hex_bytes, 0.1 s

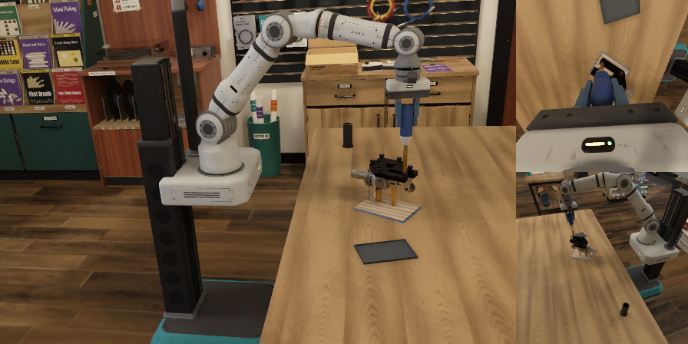R 390 445 1401, 0 100 -2, -100 0 6, 34. Base. Camera 758, -3 38 93, 100 7 0

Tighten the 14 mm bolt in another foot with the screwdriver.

8078037FA800800800FED800800800
